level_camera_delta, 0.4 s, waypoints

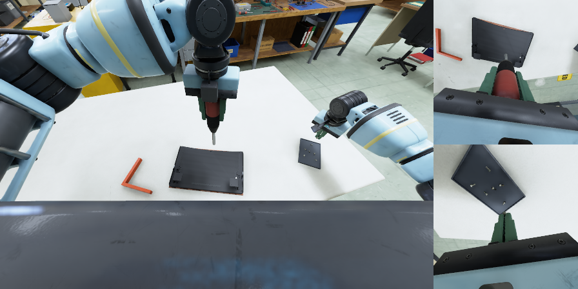R 464 519 397, 19 97 13, -62 2 78, 2. L -10 277 281, 0 100 -2, 99 0 -11, 36. Base. Head 0 56. Camera 1364, 0 83 56, 100 0 0

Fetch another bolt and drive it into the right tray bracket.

R478500510503451483498 L500499500500499501464 B500500500
